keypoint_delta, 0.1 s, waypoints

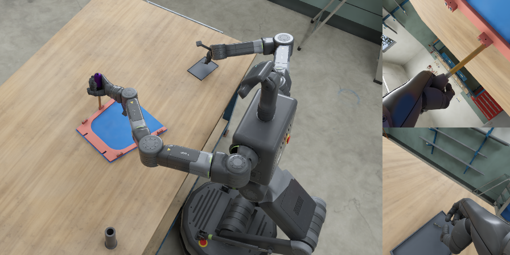R 274 1600 1608, -22 97 9, 27 -3 96, 0, tips 17 36 106, 18 58 108, 7 43 74, -10 41 66, -21 39 59. L -291 1471 1245, -99 9 -13, 12 -14 -98, 0, tips 36 -63 103, 20 -35 71, 6 -34 71, -9 -29 66, -21 -29 65. Base. Camera 1631, 10 80 59, 99 -12 0

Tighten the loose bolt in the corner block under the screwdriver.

R499500500t500500500i500500500m500500500r500500500l500500501 L500507499500499500500499500t499499500i501492486m500491487r499488490l499490482 B500500500
